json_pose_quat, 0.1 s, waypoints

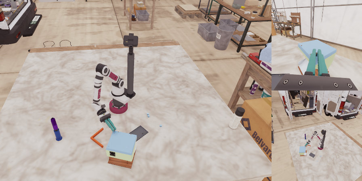R 364 254 222, 30 94 -16, 95 -31 -1, 6. Camera 1042 869 1292, -65 -43 -63, -57 82 3
{"arm": {"position": [0.364, 0.254, 0.222], "rotation": [0.384, -0.618, -0.445, -0.523], "gripper": 0.006}}

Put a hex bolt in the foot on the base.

{"arm": {"position": [0.364, 0.254, 0.219], "rotation": [0.383, -0.617, -0.448, -0.522], "gripper": 0.000}}
